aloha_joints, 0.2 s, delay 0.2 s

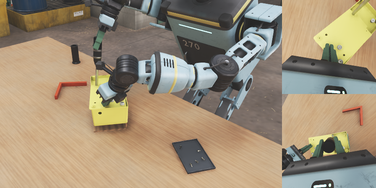R joints 143 37 -91 105 -98 94 -78, 565 -181 277, 44 -13 -89, -55 -82 -15, 33. L joints 110 8 -66 51 -86 77 -52, 657 -20 126, 0 -58 -82, -100 0 -1, 2. Torso joints 340. Base. Camera 1160 668 656, -61 -61 -51, -71 70 0
[1.918, 0.136, -1.147, 0.896, -1.502, 1.345, -0.912, 0.02, 2.494, 0.644, -1.588, 1.829, -1.707, 1.645, -1.358, 0.30, 0.340, 0.000, 0.000, 0.000]

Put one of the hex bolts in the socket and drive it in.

[1.904, 0.121, -1.165, 0.865, -1.519, 1.339, -0.924, 0.06, 2.490, 0.658, -1.584, 1.834, -1.704, 1.637, -1.361, 0.21, 0.339, 0.000, 0.000, 0.000]
